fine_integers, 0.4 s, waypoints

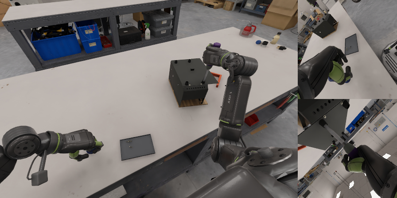R 505 -583 287, 61 -79 -10, 75 61 -27, 0, tips 35 64 103, 20 39 66, 5 37 67, -9 32 64, -23 35 64. L 375 63 92, 1 -4 -100, -10 99 -4, 5, tips 18 -33 106, 18 -62 108, 7 -43 74, -10 -41 66, -21 -39 59. Base. Head -26 46. Camera 93 -35 606, 62 -31 -72, -44 -90 0
50461,-58281,28666,5545,16644,-8873,0,3483,6420,10261,2019,3914,6643,540,3731,6703,-921,3221,6397,-2325,3472,6388,37541,6293,9224,-1527,31340,-577,493,1784,-3264,10595,1790,-6173,10757,662,-4339,7403,-966,-4057,6598,-2114,-3908,5938,0,0,0,-4583,8017

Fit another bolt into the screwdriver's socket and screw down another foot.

50428,-58055,29387,5505,16550,-8918,0,3421,6498,10229,2098,4711,5740,459,4533,5703,-1062,4238,5116,-2289,4066,4486,37608,6214,9196,-1528,31339,-583,511,1787,-3245,10603,1784,-6161,10746,659,-4314,7476,-968,-4057,6599,-2093,-3910,5950,-4,2,2,-4557,8024
